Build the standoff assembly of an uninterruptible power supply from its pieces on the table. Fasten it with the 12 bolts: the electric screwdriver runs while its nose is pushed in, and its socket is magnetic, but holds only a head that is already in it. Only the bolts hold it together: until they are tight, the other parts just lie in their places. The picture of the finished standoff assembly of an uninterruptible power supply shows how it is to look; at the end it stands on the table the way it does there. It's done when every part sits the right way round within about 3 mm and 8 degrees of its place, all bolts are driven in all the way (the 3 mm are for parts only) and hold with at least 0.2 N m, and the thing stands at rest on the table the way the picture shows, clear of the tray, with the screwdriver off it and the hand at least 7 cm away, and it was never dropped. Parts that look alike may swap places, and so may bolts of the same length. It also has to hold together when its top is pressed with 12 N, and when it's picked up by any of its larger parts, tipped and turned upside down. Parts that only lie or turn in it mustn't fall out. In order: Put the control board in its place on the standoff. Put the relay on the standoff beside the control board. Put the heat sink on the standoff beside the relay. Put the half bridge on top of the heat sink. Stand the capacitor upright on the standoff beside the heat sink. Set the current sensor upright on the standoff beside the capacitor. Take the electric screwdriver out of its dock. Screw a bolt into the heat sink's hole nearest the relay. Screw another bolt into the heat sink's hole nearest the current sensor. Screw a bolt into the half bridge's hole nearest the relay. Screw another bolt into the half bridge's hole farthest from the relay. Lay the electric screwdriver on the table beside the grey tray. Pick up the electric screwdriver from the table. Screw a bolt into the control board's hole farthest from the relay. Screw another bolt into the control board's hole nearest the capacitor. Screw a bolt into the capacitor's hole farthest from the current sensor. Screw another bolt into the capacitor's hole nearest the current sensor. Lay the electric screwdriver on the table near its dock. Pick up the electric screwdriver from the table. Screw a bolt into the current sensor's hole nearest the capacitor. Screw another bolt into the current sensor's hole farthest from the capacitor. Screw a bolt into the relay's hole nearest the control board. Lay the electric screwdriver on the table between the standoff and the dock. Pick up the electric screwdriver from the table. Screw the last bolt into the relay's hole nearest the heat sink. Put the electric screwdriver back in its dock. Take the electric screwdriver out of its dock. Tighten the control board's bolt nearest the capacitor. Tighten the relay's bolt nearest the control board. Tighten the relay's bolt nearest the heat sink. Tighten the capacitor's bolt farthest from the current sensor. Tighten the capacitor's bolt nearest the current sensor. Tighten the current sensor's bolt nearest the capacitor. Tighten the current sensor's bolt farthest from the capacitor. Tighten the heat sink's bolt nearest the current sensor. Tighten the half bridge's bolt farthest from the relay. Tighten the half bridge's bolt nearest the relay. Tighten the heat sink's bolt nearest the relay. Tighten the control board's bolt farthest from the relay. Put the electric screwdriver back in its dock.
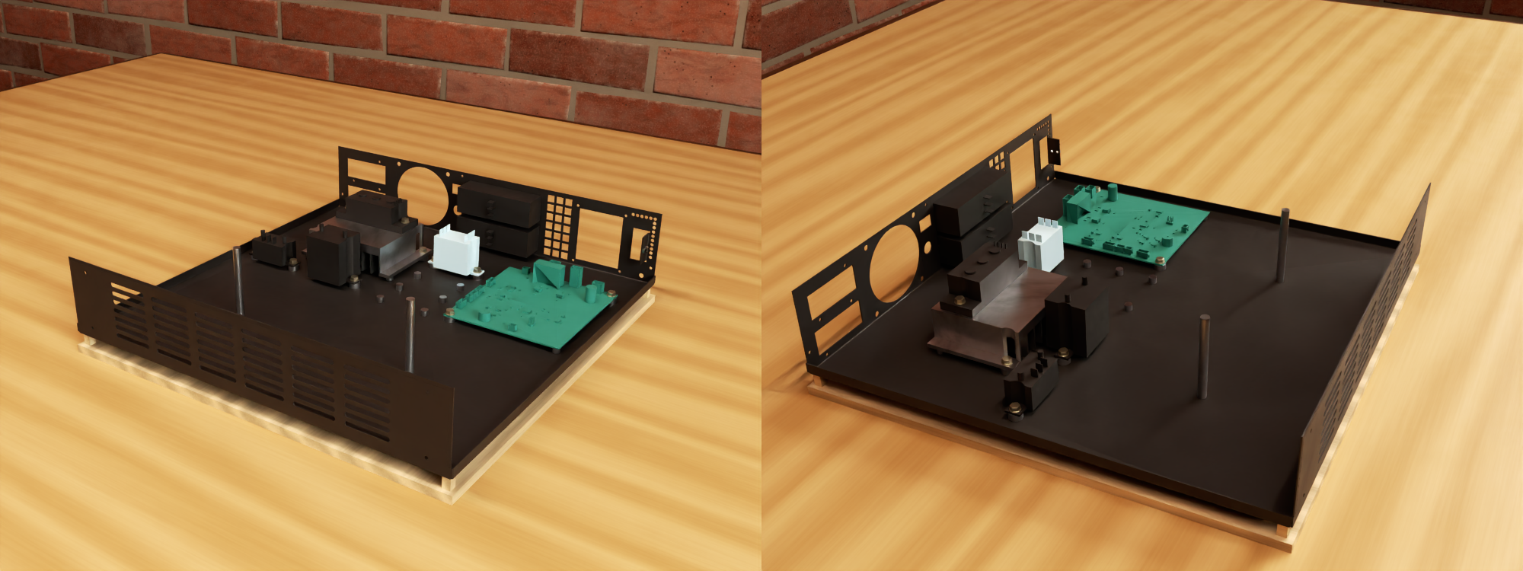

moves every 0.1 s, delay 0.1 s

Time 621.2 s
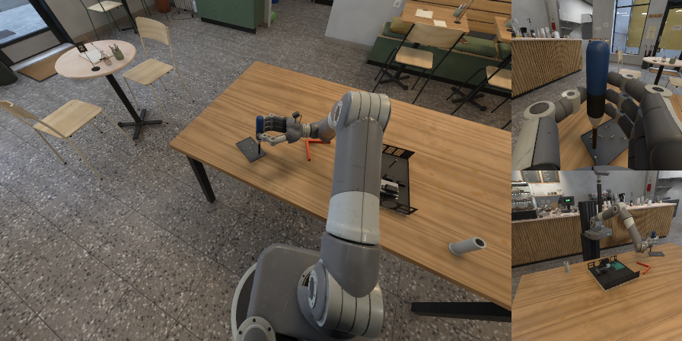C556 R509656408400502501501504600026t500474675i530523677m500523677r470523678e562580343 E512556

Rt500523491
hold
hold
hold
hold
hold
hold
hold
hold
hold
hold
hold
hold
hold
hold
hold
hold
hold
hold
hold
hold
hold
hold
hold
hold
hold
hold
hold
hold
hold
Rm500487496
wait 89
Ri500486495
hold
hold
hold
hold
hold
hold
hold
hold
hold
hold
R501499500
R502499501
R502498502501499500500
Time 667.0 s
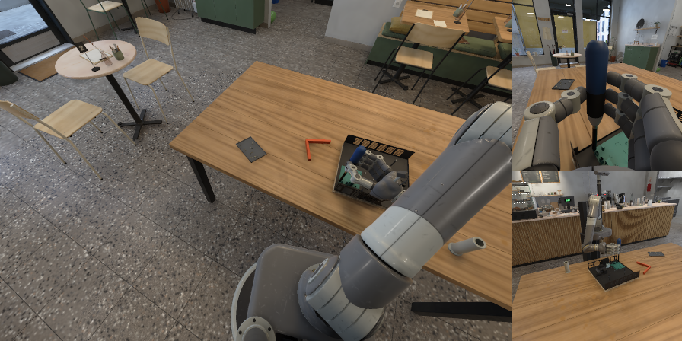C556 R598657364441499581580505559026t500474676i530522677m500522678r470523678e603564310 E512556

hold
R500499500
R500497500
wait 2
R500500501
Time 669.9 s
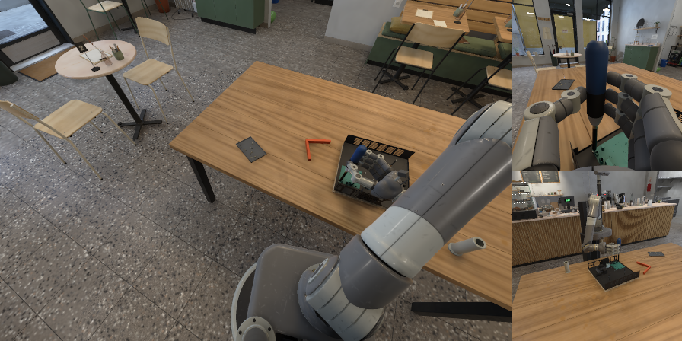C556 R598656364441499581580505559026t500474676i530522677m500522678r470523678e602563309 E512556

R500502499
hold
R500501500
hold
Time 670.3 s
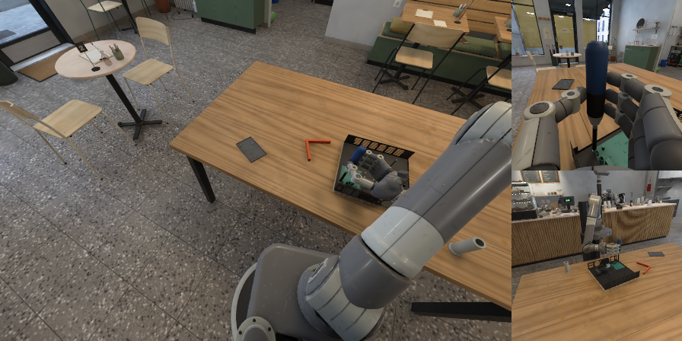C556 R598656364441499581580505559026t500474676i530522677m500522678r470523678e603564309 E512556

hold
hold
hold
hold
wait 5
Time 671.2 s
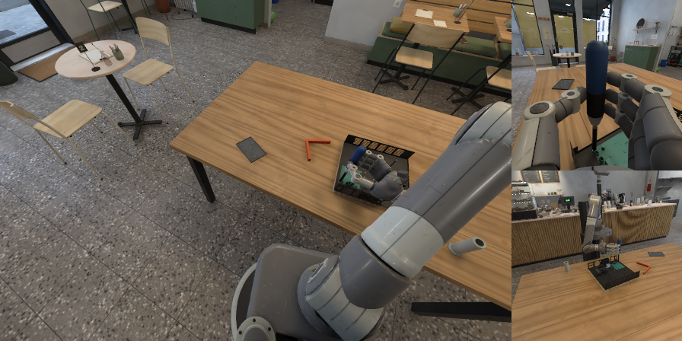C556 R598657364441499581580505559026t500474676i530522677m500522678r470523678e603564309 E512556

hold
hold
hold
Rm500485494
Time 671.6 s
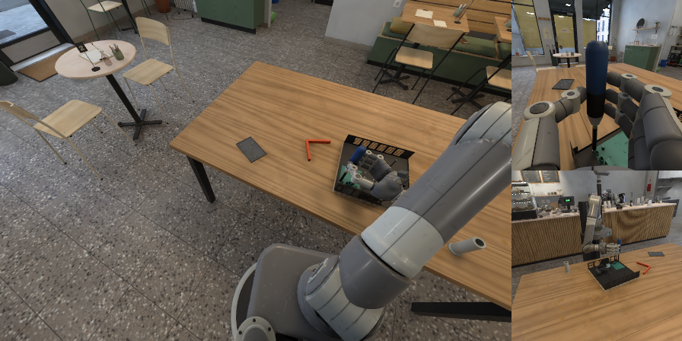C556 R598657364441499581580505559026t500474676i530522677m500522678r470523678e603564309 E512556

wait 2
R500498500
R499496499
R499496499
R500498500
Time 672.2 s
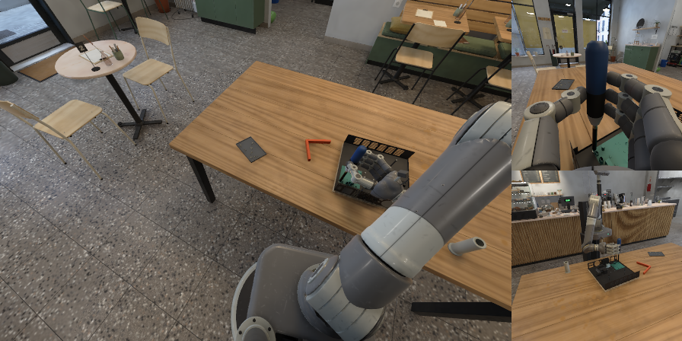C556 R598656364441499581580505559025t500474676i530522677m500522678r470523678e603563309 E512556

R500500500
R500502500
hold
R500501500
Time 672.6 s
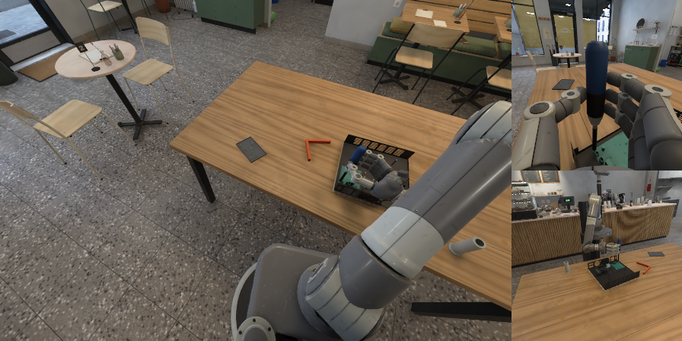C556 R598656364441499581580505559025t500474676i530522677m500522677r470523678e603564309 E512556

hold
R500500500
hold
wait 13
R500498500e497500503
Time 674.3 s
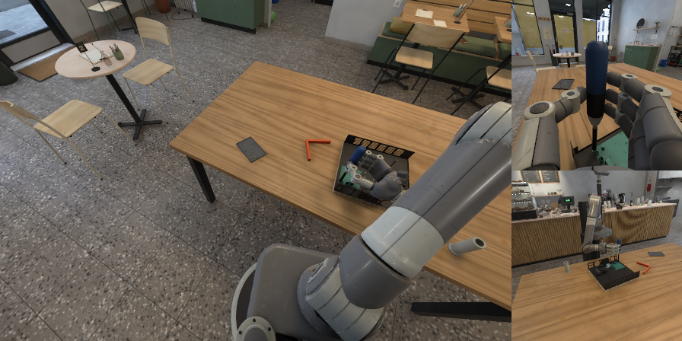C556 R598657364441499581580505559025t500474676i530522677m500522677r470523678e603564309 E512556

R500497501
hold
hold
R500500499
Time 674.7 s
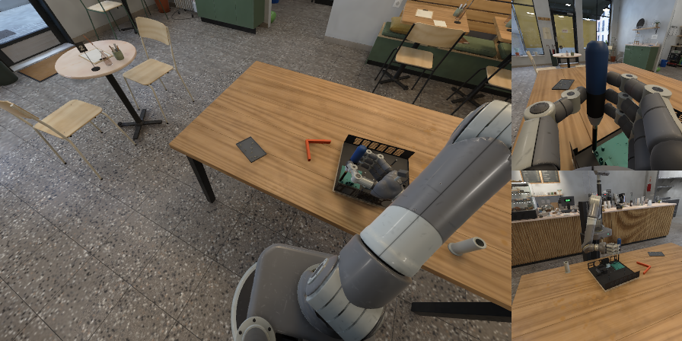C556 R598656364441499581580505559025t500474676i530522677m500522677r470523678e602564310 E512556

R500501499
hold
R500501500
hold
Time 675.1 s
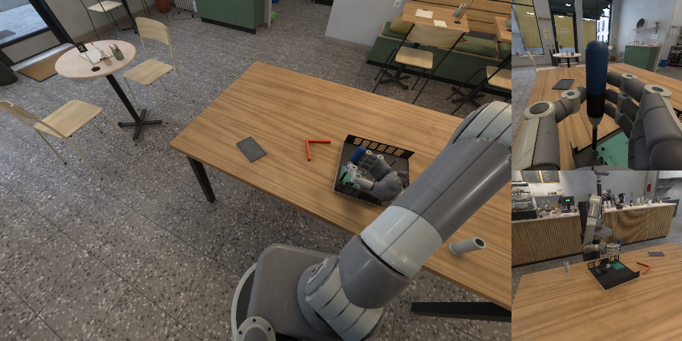C556 R598656364441499581580505559025t500474676i530522677m500522677r470523678e602564310 E512556

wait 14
R500500500
R500501500
hold
R500502499
R500503499
hold
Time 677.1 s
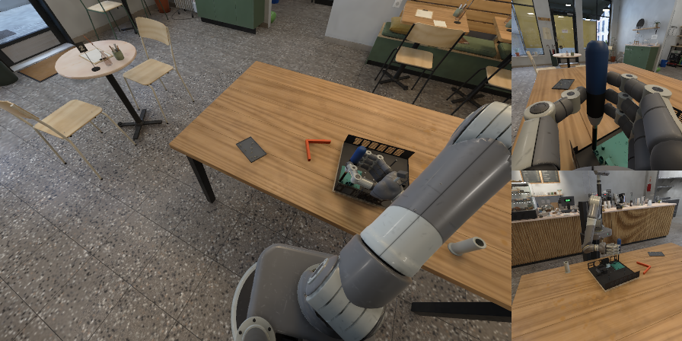C556 R598657364441499581580505559025t500474676i530522677m500522677r470523678e603565310 E512556

Ri500489497
R500502499
R500503499
Ri500488496
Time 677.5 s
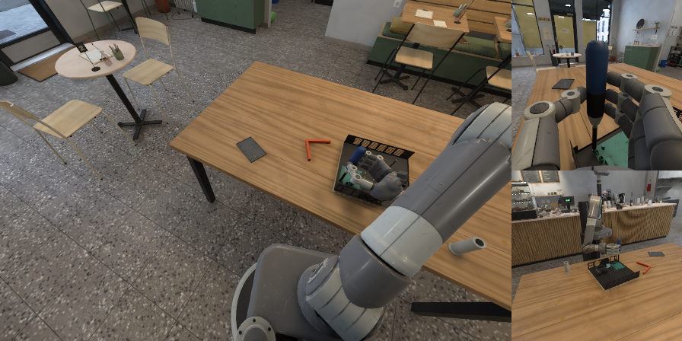C556 R598657364441499581580505559026t500474676i530522677m500522678r470523678e603565310 E512556

hold
hold
hold
R500503500
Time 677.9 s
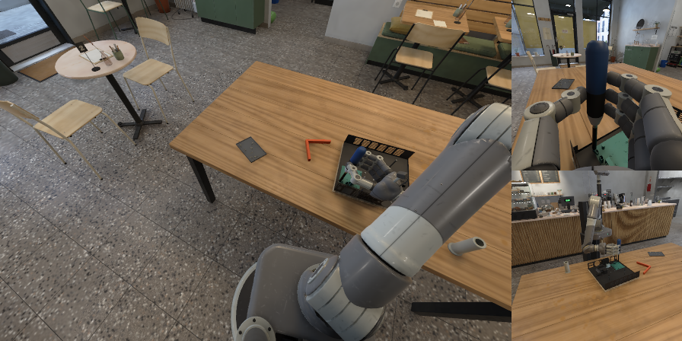C556 R598657364441499581580505559026t500474676i530522677m500522678r470523678e603565310 E512556

hold
hold
hold
hold
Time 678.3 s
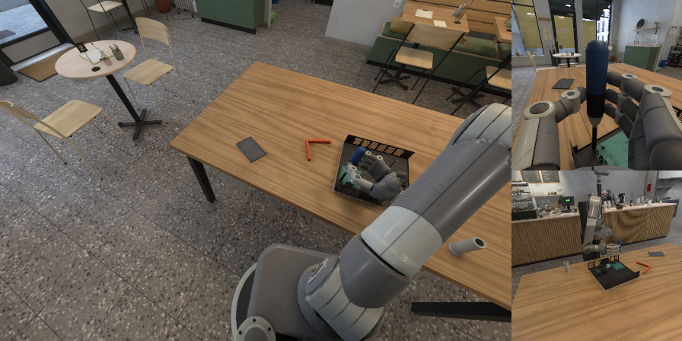C556 R598658364441499581580505559026t500474676i530522677m500522678r470523678e604565310 E512556

R500503499
hold
R500501500
R499498500
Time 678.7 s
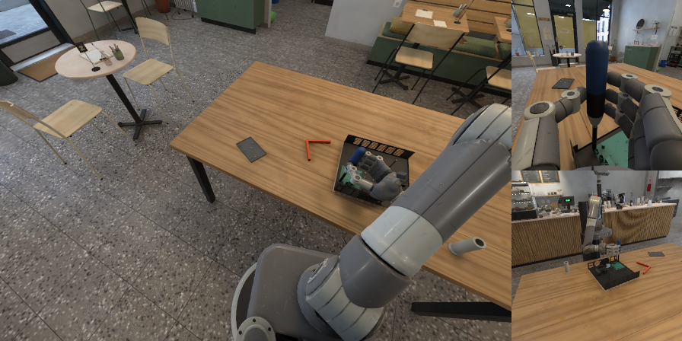C556 R598658364441499581580505559026t500474676i530522677m500522678r470523678e604565310 E512556

R499498500
hold
hold
hold
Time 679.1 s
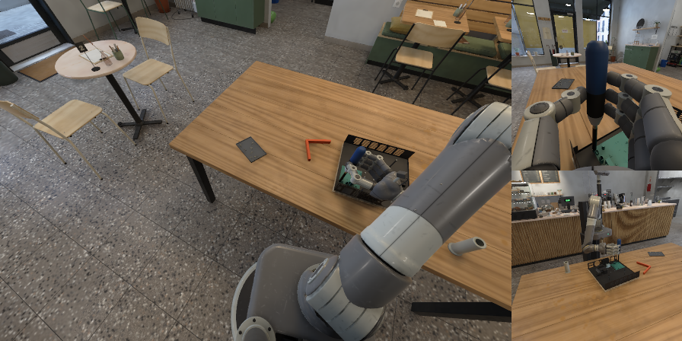C556 R598657364441499581580505559026t500474676i530522677m500523678r470523678e603565310 E512556

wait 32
Rm500486495
hold
hold
hold
hold
hold
hold
hold
hold
hold
hold
hold
hold
hold
hold
hold
hold
R500498500
R500496500
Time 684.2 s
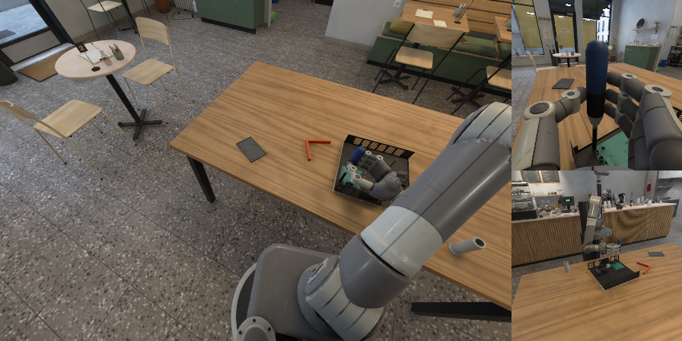C556 R598657364441499581580505559026t500474676i530522677m500523678r470523678e603565310 E512556

R500493500
R500488500
R500482501
R498478502
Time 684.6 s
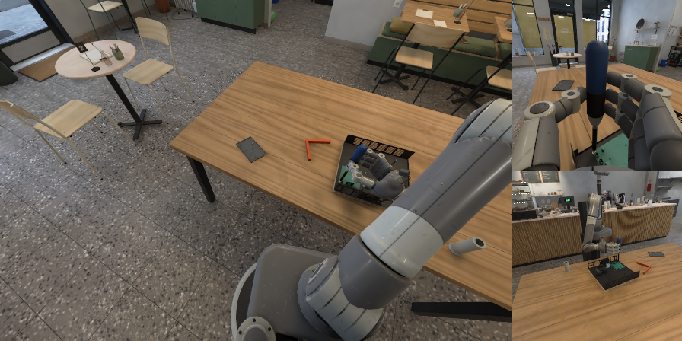C556 R598654364441499581581505559026t500474676i530522677m500523678r470523678e602562309 E512556

R493476504499498499500
R485479508498496498500
R476486513497493497500
R468493518497490496500e472490512
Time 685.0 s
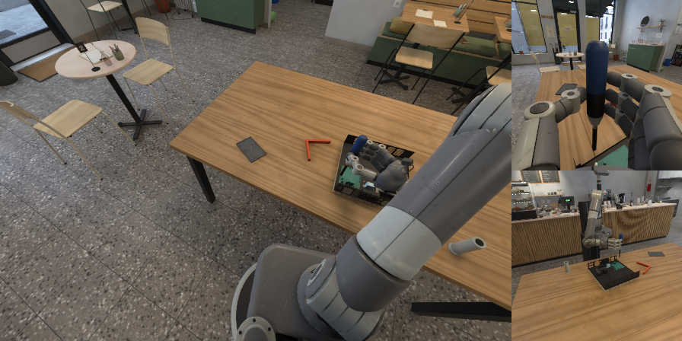C556 R593644367438503578578505562026t500474676i530522677m500523678r470523678e594554307 E512556

R461499523497488495500
R456504525496486495500
R454506526496485496500
R454507526497485497500
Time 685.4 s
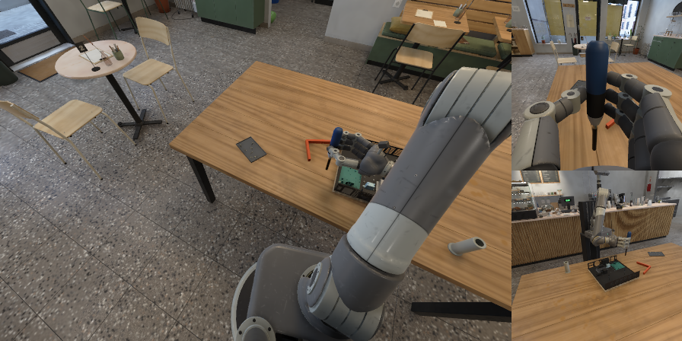C556 R576645377424512564564504576026t500474676i530522677m500523678r470523678e582552314 E512556

R454507526498485498500e477508520
R455506524499486498500
R453507521499486499500
R452507519499486501500
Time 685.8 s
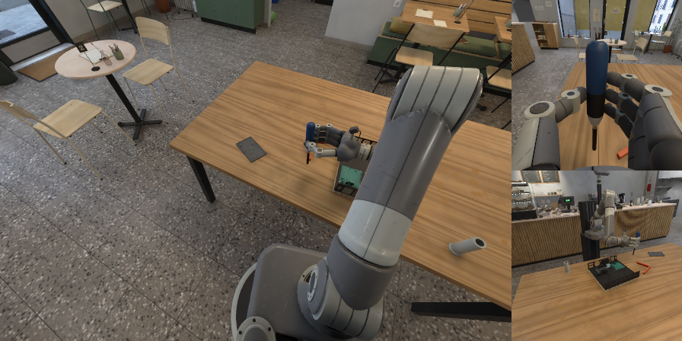C556 R555648388412516544545504589026t500474676i530522677m500523678r470523678e572555322 E512556

R451506518500487502500e482514519
R450505517501488503500
R448506516501488504500
R449508516501488504500
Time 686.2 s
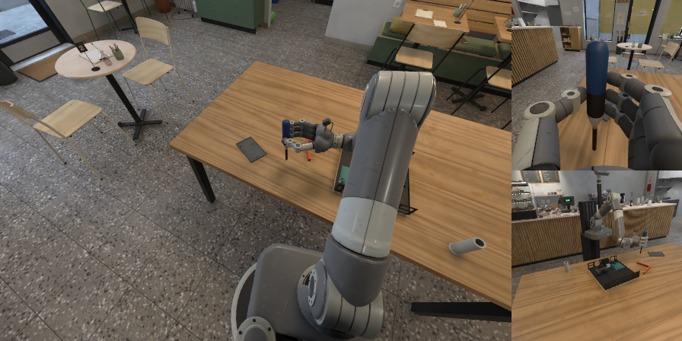C556 R533651396404513525526506596026t500474676i530522677m500523678r470523678e565561331 E512556

R450509516501488505500e483525521
R453508515501489506500
R457506513501491506500
R466504510501493505500
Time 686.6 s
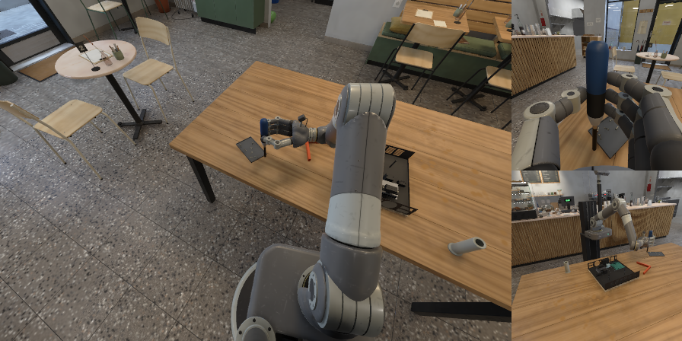C556 R509656403400503505505505600026t500474676i530522677m500523678r470523678e557575341 E512556

R477501507501496504500
R486500504501498503500
R494499501
R499499500
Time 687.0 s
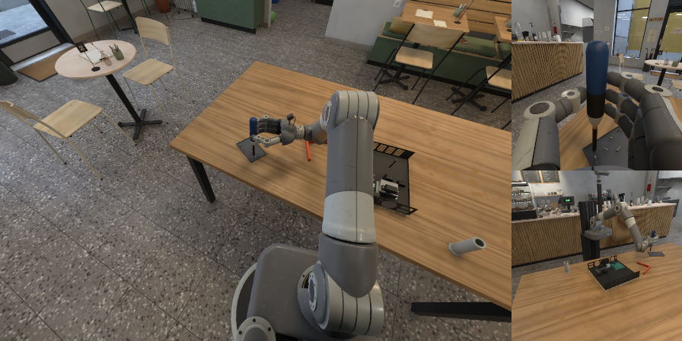C556 R502656405400499500500504600026t500474676i530522677m500523678r470523678e556580344 E512556

hold
hold
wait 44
R500500500
R502502501
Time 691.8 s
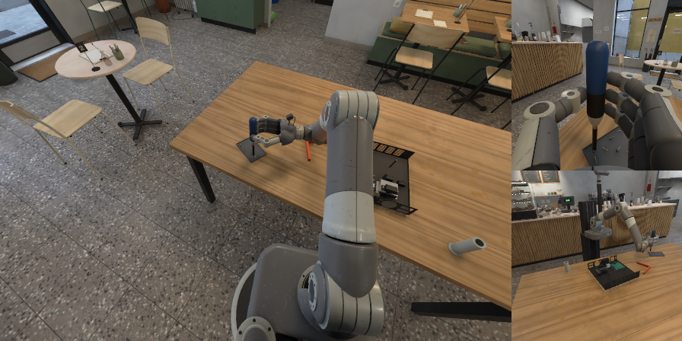C556 R502656406400499500500504600026t500474676i530522677m500523678r470523678e556580344 E512556

R504505501
R505508502
R504509502
R502507501
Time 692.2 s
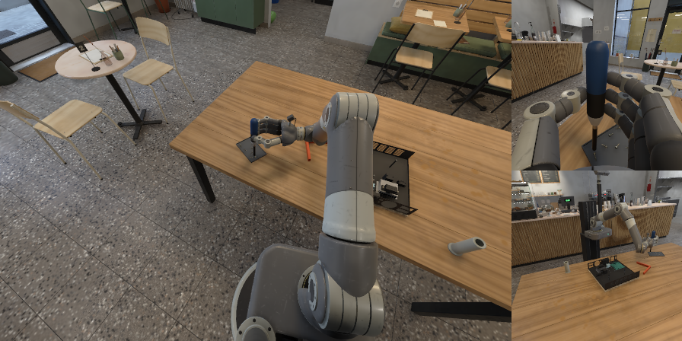C556 R503659406400499500500504600026t500474676i530522677m500523678r470523678e557582345 E512556

R501504500e497504502
R501502499
R500502500
hold
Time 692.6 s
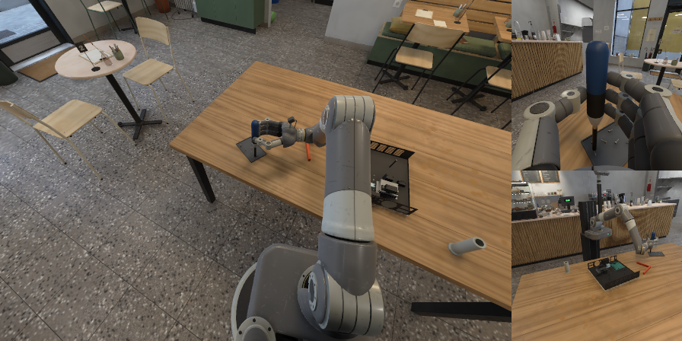C556 R504661406400499500500504600026t500474676i530522677m500523678r470523678e557584346 E512556

hold
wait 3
R501500500
R504500501500502500500
R508500503500505500500
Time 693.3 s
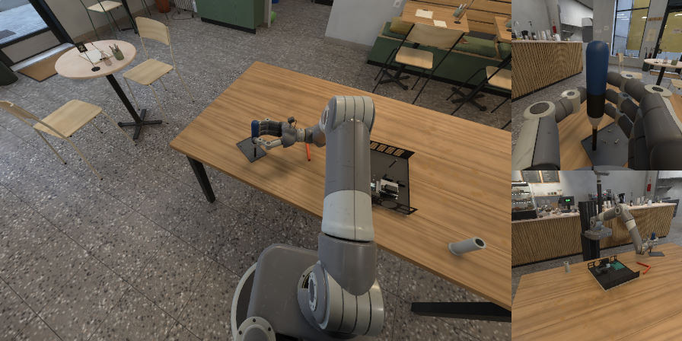C556 R504661407400499500500504600026t500474676i530522677m500522678r470523678e557585346 E512556

R511499504500508500500
R513499504500509499500
R514499504500509499500
R513500503500508500500
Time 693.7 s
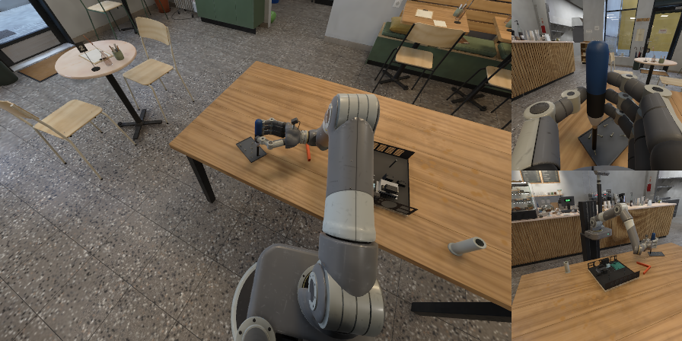C556 R508661408401499511511505599026t500474676i530522677m500523678r470523678e558582345 E512556

R511500502500505500500
R510500501500502500500
R509500500
R507499499
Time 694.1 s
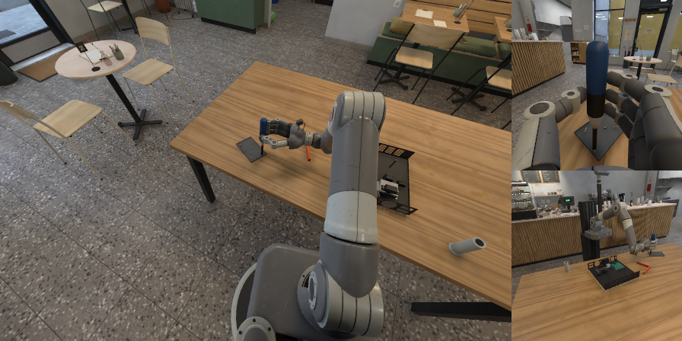C556 R513661409402499519519505598026t500474676i530522677m500523678r470523678e560580344 E512556

R504498499r500486495
R501495500500500499500
R497491499501501497500
R488490496503501492500
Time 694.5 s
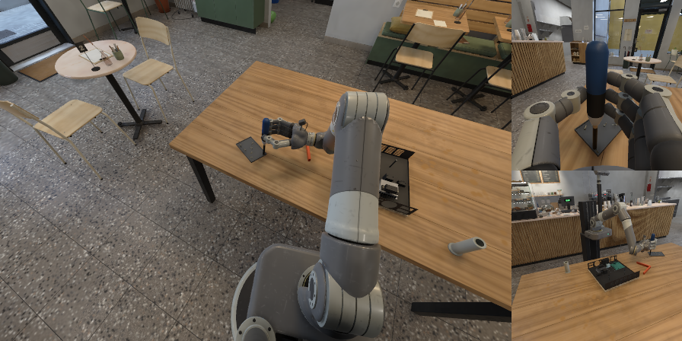C556 R515661409402499519519505598026t500474676i530522677m500522678r470523678e561580343 E512556

R475493490507501483500e464464484
R464497487510501476500
R459502485511501472500
R459508485511500471500
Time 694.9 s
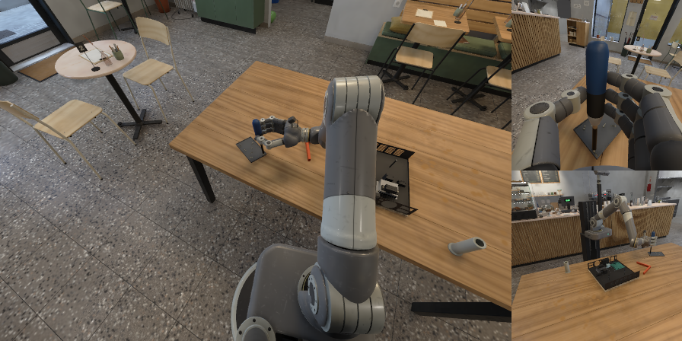C556 R503659405406524522520488597026t500474676i530522677m500522678r470523678e542561333 E512556

R461513485511499470500
R463519485510498469500
R466524486510497469500
R470527487509496470500e456489469
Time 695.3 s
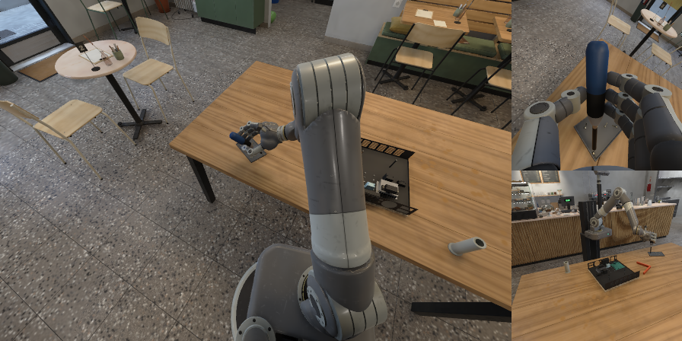C556 R489665400421555526509468594026t500474676i530522677m500522678r470523678e526551321 E512556

R475529488508495470500
R481527490507495475500
R489522494504497484500
R496516497502499492500
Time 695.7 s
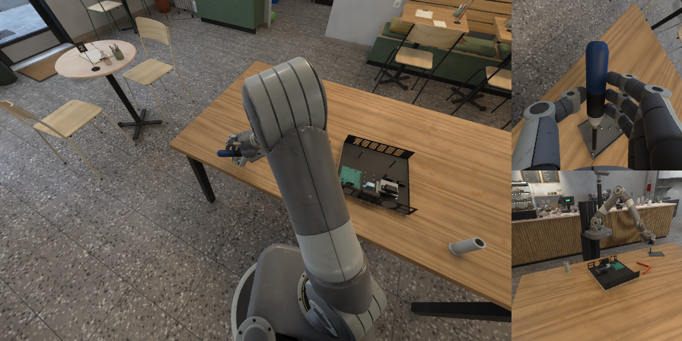C556 R478678395448580529487458590026t500474676i530522677m500522678r470523678e509548310 E512556

R499510499
R500506499
hold
Rr500487496
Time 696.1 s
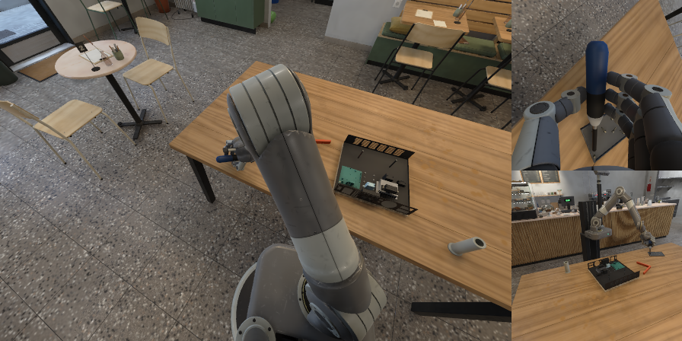C556 R476683394453583530483458589026t500474676i530522678m500522678r470523678e505550310 E512556

R500499499
hold
hold
hold
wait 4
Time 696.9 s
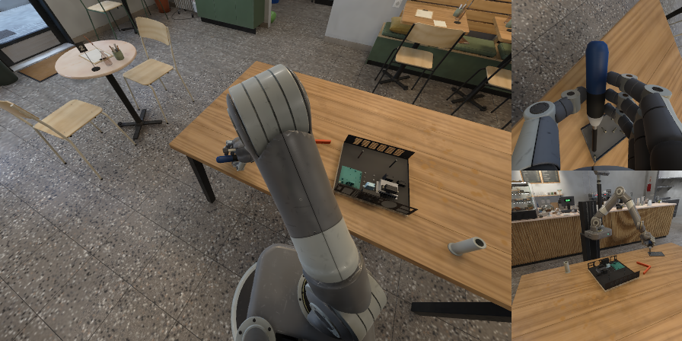C556 R476683394453583530483458589026t500474676i530522678m500522678r470523678e505550310 E512556

hold
hold
hold
hold
hold
hold
Ri500487495
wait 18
R504500499
